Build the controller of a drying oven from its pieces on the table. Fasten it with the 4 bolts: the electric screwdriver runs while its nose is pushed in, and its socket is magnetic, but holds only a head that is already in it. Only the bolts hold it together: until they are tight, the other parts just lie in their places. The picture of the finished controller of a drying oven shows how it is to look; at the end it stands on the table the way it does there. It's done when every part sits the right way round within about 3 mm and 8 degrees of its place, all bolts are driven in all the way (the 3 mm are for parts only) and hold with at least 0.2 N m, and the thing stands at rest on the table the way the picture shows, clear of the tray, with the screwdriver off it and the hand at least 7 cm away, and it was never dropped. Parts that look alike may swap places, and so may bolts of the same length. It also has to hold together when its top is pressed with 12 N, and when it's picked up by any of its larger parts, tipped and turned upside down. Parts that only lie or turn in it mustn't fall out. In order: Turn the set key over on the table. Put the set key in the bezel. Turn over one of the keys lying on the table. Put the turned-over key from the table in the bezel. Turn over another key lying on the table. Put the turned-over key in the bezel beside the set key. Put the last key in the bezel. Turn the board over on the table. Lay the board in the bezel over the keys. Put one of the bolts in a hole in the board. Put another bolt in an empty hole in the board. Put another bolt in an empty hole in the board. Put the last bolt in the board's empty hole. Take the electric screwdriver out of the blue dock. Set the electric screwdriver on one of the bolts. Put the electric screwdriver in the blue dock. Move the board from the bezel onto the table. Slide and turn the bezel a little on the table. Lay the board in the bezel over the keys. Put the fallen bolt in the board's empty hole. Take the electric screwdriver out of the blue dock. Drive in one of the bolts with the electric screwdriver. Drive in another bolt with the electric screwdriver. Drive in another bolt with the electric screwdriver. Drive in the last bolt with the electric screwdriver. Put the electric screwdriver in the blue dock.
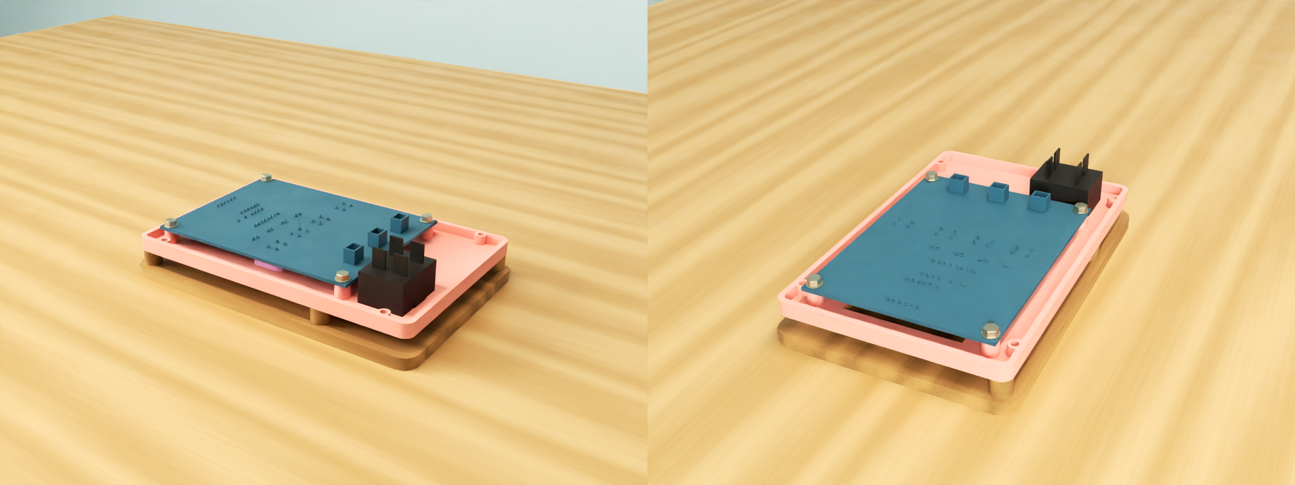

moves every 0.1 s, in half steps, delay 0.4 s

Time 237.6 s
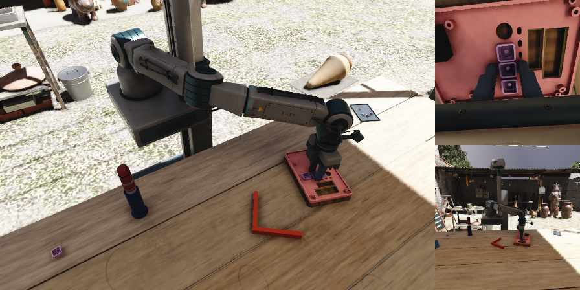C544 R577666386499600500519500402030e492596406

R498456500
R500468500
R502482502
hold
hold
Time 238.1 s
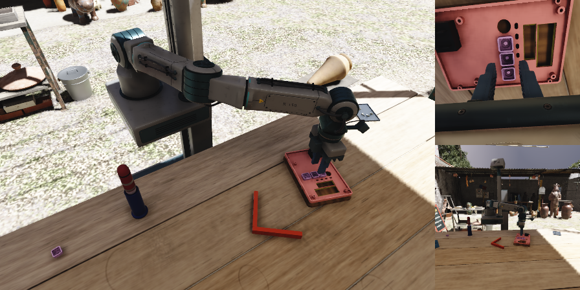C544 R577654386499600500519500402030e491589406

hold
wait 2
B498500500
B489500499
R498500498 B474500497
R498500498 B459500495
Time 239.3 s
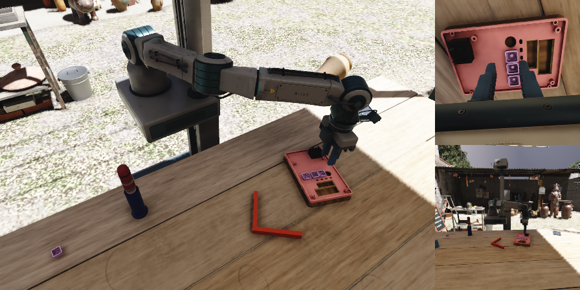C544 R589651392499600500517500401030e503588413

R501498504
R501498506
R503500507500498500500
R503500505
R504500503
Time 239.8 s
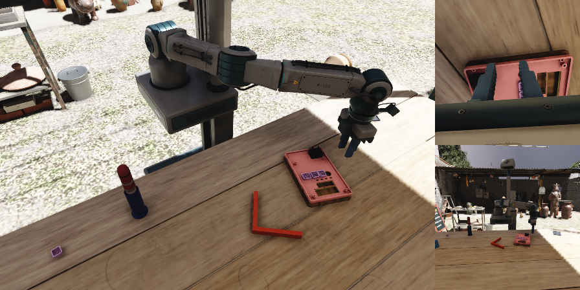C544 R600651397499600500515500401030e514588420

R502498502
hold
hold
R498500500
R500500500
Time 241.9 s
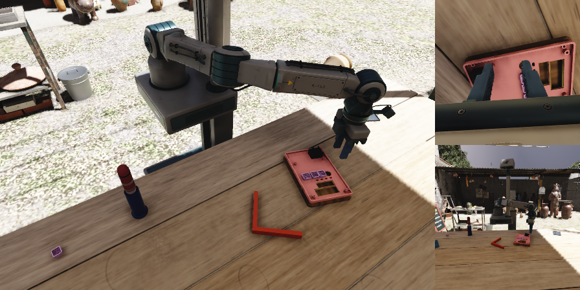C544 R592651395499600499500499400037e506585414

R431500423500550500500
R428498425500550500500
R424498428500552500500e445498478
R421500432500552500500
R419500435500554500500
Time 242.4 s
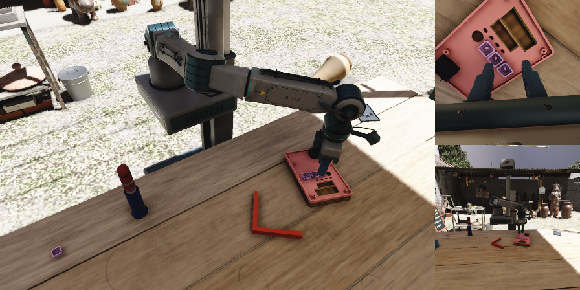C544 R573651376499600500455500411037e490583405

R418498441500554500500e442496485
R415498443500554500500
R415500445500556500500
R413498447500556500500e441494489
R410500450500556500500
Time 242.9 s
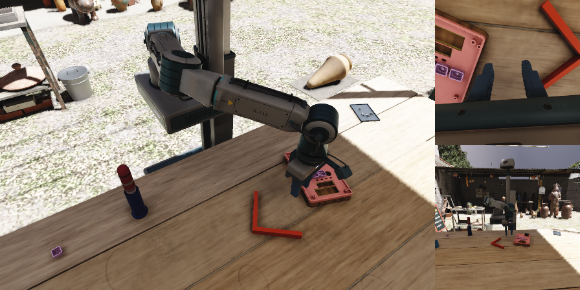C544 R552651358500600501418500443037e475582400

R406502454500556500500
R405502458500556502500e440494497
R407498458500556500500
R407500458500556500500
R405500462500558500500e443496504
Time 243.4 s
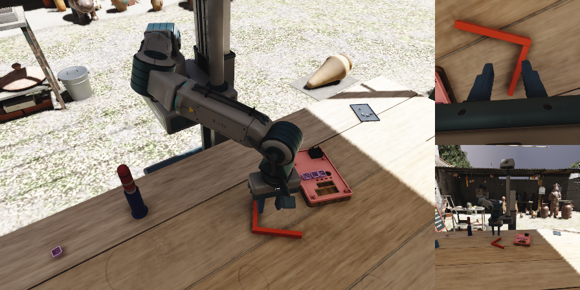C544 R530651346501600501401501486037e462581398

R402498467500558500500
R399500471500556500500
R401498475500556500500e442492510
R400500477500556500500
R398498477500556500500
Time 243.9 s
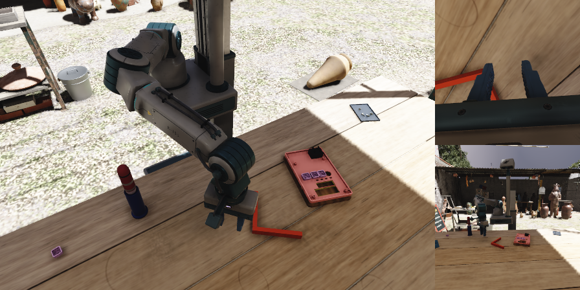C544 R502651334501600500410501543037e443578398

R398498481500556502500e447494514
R395498484500556502500
R395500488500556500500
R394500490500556500500e449496519
R396500493500554500500
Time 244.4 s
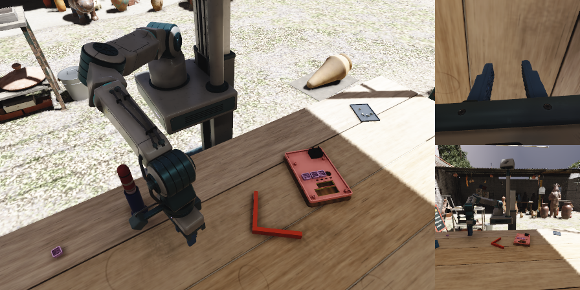C544 R475651328501600500444501583037e428576401

R396500495500554500500
R397498501500554500500
R398498507500552502500e452496523
R399498511500550502500
R401500516500550500500
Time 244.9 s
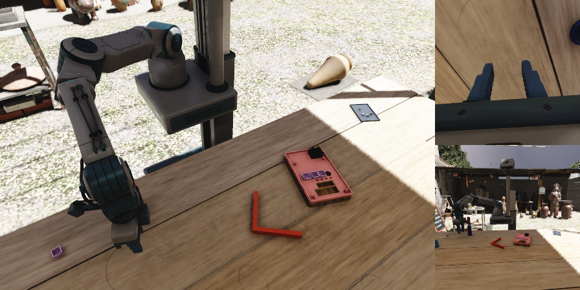C544 R448651326501600499492501600037e415575406

R400498518500550500500
R398500519500550500500
R399508511500548500500e462508523
R407518502500548500500
R422532495500542500500
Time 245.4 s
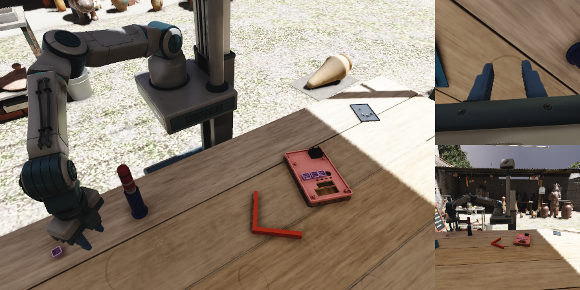C544 R421651329500600499539501592037e403573413

R438542493500534502500
R458542494500522502500
R477538495500512500500
R490528497500506500500
R498518498
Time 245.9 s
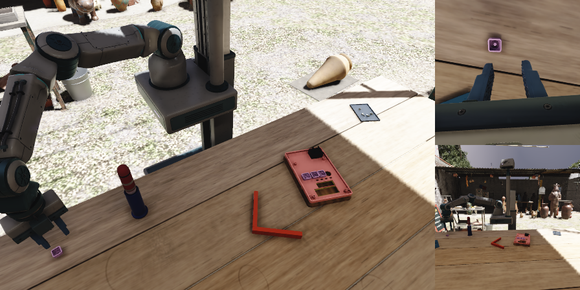C544 R400656330500600499571500571037e397576416

R500508498
hold
R500500500
hold
hold
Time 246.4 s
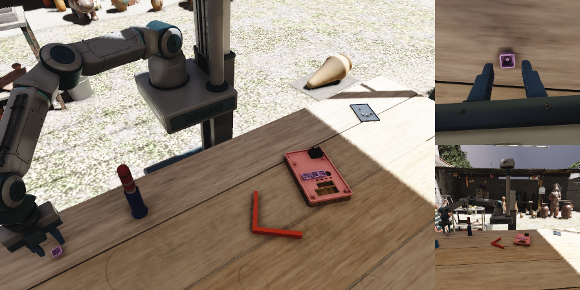C544 R395664328500600499577501564037e398583414

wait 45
R500502500
R500506500
R500514500e496512501
R500520502
R500524502
R502524500
R502518500
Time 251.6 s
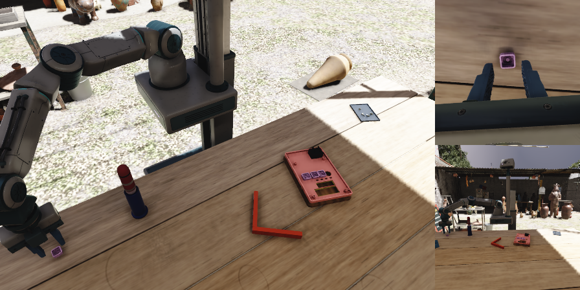C544 R395664328500600499576501564037e398583413

R500512502
hold
R500502500
R500500500500502500480
R500500500
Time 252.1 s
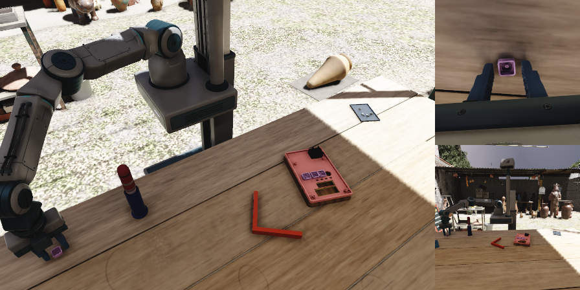C544 R395670328500600499576501564037e397587413

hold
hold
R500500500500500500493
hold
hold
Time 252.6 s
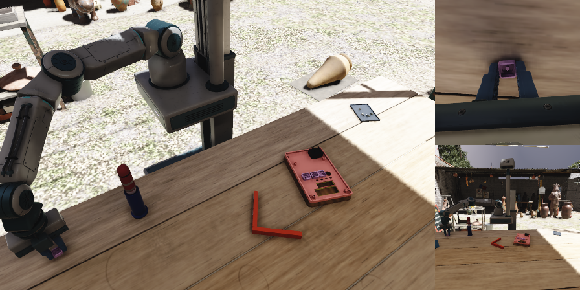C544 R395671329500600499577500564022e397587413

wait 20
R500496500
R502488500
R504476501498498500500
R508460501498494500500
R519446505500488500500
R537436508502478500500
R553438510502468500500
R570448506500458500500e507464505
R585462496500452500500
